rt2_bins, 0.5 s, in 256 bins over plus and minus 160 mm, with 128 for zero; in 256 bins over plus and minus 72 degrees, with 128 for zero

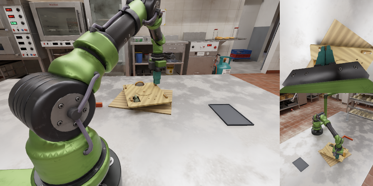R 511 -236 60, 0 -1 -100, -90 -43 0, 6. Camera -174 -122 314, 90 -2 -43, -3 -100 -1

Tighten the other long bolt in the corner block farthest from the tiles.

0 126 127 126 128 128 75 242
